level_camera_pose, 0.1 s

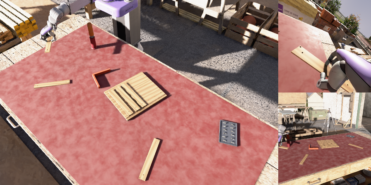R -648 966 1264, 3 100 0, -99 3 -10, 9, tips 17 26 105, 18 68 104, 7 32 70, -8 28 64, -17 31 57. Base. Camera 1092, 0 77 63, 100 0 0
R338741566503600500401503490009t500500500i500500500m500500500r500500500l500500500 B500500500

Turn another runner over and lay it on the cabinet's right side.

R338740566503600500401503490000t500505498i501493497r500500499l501500501
